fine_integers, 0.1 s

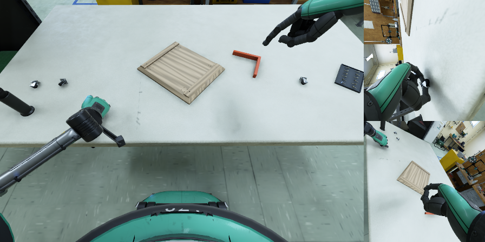R 469 -269 262, 0 0 -100, 71 70 0, 0, tips 32 78 94, 28 110 122, 5 41 64, -10 38 58, -22 37 55. L 437 329 11, 15 69 -71, -95 29 7, 4, tips 18 -33 107, 19 -59 108, 6 -45 63, -10 -42 56, -22 -42 51. Base. Head 0 52. Camera 134 0 502, 50 0 -87, 0 -100 0
46946,-26929,26218,12118,28959,-66,0,3248,7757,9413,2845,10972,12177,519,4068,6411,-956,3802,5831,-2209,3710,5502,43737,32896,1121,-14468,20115,6774,431,1754,-3251,10678,1868,-5880,10762,643,-4485,6272,-983,-4247,5604,-2171,-4163,5101,0,0,0,-4,9060

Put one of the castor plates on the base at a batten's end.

46948,-26912,26230,12115,28954,-66,0,3252,7754,9408,2843,10974,12175,501,3980,6488,-960,3805,5824,-2203,3708,5500,43706,32789,1512,-15385,21377,5503,0,1840,-3796,10348,1945,-5372,10533,645,-4461,6331,-999,-4205,5632,-2114,-4093,5126,-2,0,0,4,9060
